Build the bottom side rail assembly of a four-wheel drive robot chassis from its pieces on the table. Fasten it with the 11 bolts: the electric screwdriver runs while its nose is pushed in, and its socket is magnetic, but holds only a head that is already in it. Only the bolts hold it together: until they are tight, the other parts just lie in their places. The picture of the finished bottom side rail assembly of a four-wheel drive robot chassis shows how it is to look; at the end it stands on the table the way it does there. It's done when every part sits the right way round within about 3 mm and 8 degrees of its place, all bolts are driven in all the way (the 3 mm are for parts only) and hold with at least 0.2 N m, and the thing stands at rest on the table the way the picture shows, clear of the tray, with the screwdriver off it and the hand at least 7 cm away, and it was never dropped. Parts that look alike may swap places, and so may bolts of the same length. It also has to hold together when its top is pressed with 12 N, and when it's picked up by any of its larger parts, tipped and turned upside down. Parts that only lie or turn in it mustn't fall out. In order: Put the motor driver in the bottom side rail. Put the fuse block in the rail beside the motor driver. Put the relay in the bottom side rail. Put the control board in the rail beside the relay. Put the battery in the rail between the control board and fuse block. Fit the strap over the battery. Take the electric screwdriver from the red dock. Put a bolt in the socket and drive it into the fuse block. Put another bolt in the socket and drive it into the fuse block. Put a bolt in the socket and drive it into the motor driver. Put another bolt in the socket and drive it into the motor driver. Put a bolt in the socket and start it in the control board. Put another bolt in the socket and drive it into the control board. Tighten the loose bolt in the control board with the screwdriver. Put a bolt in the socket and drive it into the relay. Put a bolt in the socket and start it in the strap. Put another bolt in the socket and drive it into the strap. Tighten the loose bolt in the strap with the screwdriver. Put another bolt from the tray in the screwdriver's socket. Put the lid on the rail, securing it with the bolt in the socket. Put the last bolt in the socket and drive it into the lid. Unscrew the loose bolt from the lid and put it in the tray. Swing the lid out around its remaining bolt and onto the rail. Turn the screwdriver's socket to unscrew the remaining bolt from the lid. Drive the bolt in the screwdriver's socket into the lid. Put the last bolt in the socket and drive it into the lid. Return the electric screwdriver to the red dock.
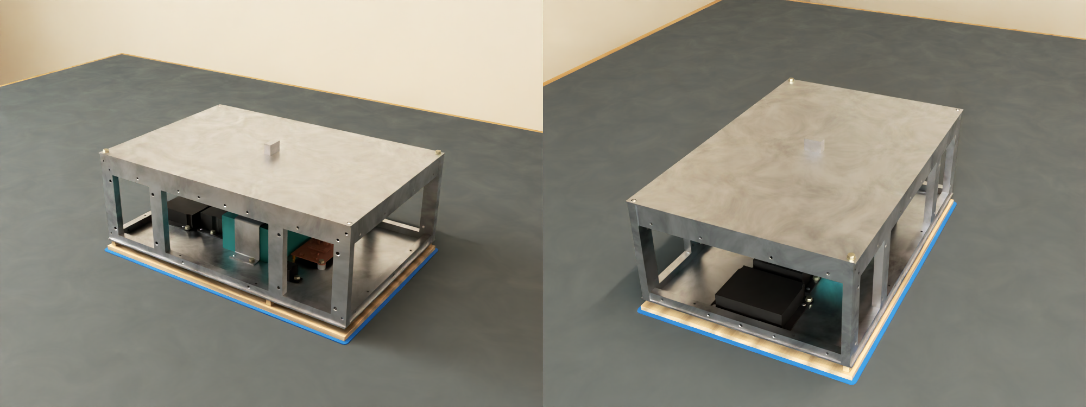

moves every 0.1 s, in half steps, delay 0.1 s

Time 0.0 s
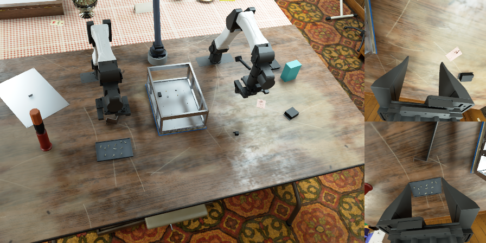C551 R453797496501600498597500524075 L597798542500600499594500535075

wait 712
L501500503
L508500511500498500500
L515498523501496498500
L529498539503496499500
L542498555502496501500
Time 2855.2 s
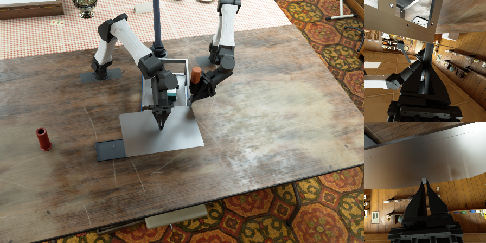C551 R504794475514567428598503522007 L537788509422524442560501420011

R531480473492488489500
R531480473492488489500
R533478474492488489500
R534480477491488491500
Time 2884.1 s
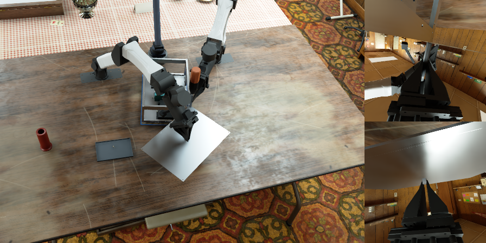C551 R531794464555568451565503576007 L536788510463523410593501463011

hold
hold
hold
hold
L502496501500500500514
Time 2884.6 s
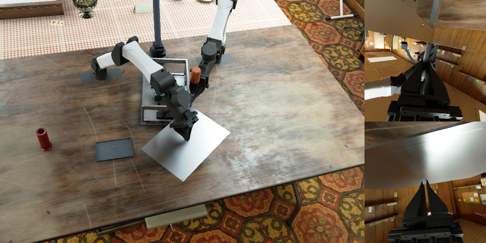C551 R531794464555568451565503576007 L536788510464523410593501463011

L502496501500500500507
hold
hold
hold
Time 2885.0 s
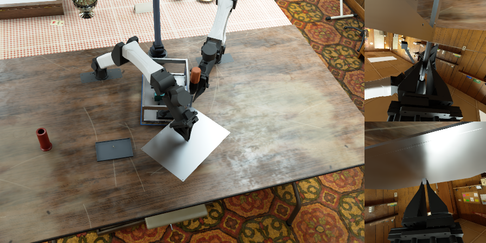C551 R531794464555568451565503576007 L536788510464523410593501463018

L498500499500506500500
L498500499500512500500
L497500501499522497500
L497502501499532497500
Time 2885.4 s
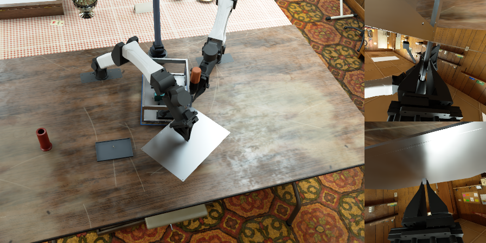C551 R531794464555568451565503576007 L536788510460523411591501459018

L496502500499538497500
L496504500499538497500
L497504501500538496500
L499504502502538496500
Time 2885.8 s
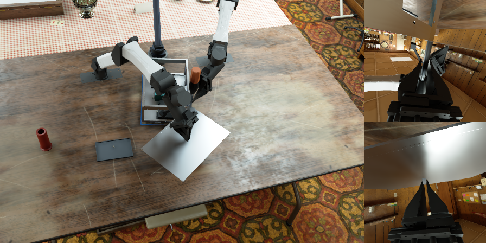C551 R531794464555568451565503576007 L536788509440523423579500438018

L499504502501538498500
L497504501501538498500
L497504501500538496500
L497506501500538496500
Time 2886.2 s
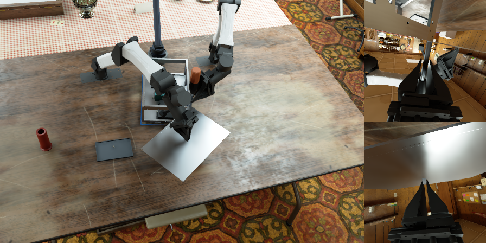C551 R531794464555568451565503576007 L537788509423523441561500421018

L499506502500534496500
L497506501501526498500
R508484488 L499504502501516498500
hold
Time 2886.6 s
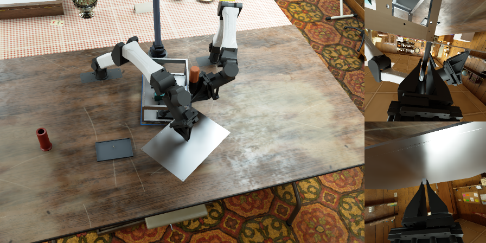C551 R531794464555568451565503576007 L536788509413524457544499410018

hold
L500500500500500500483
hold
hold
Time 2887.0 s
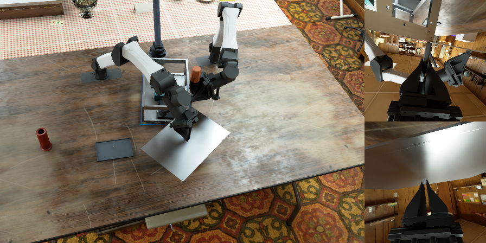C551 R531794464554568451565503576007 L536788509412524459543499409011

L500502500
hold
hold
hold
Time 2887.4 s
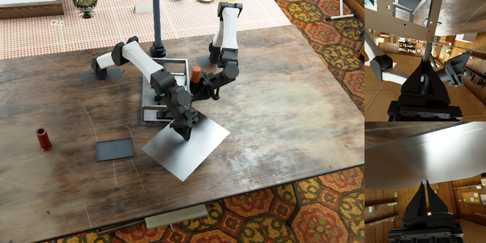C551 R531794464554568451565503576007 L536788509412524459543499410011

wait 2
L502500501500494500500
L503500499499488502500
L505500498501476503500
L505498498501468503500
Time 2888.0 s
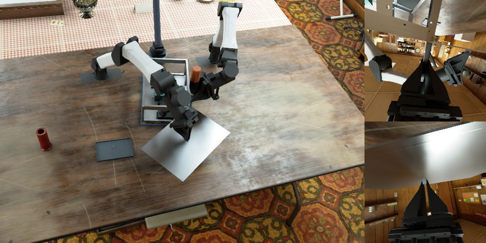C551 R531794464554568451565503576007 L536788509413524456545499411011

L505498498501462503500
L504496500501460503500
L504496502503460504500
L503496504503460504500
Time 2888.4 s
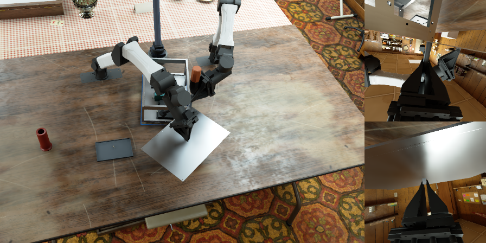C551 R531794464554568451565503576007 L536788509425523438564499423011

L501496503502462505500
L501498503502462505500
L501498503502464505500
L501498503502464505500
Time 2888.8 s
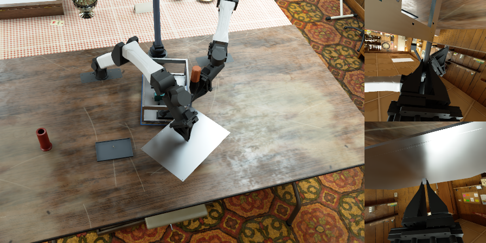C551 R531794464554568451565503576007 L536788510444523421581500442011

L501498503503468504500
L501500503501474503500
L498500504501486503500
hold
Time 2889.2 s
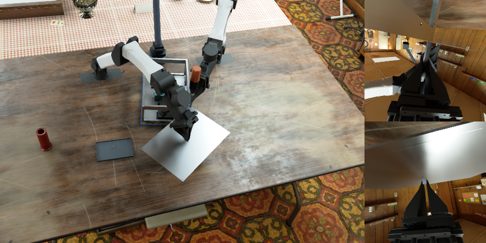C551 R531794464554568451565503576007 L536788510462523411592500461011

hold
hold
hold
hold
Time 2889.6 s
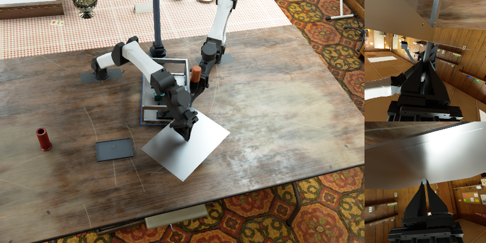C551 R531794464554568451565503576007 L536788510464523410593501463011

hold
hold
hold
hold
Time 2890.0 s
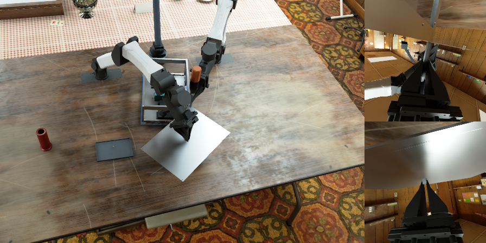C551 R531794464554568451565503576007 L536788510464523410593501463011

hold
hold
hold
hold
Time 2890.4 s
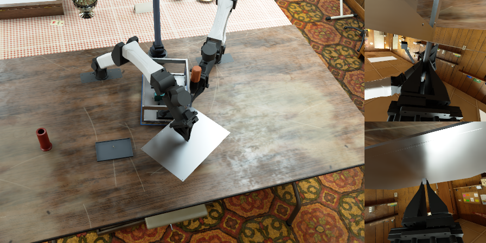C551 R531794464554568451565503576007 L536788510464523410593501463011

hold
hold
hold
hold
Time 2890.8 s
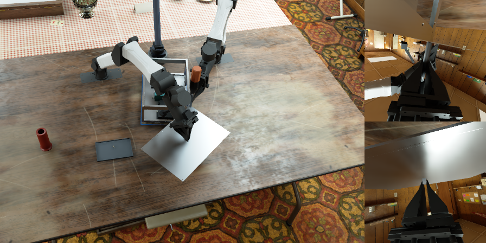C551 R531794464554568451565503576007 L536788510464523410593501463011

hold
hold
hold
hold
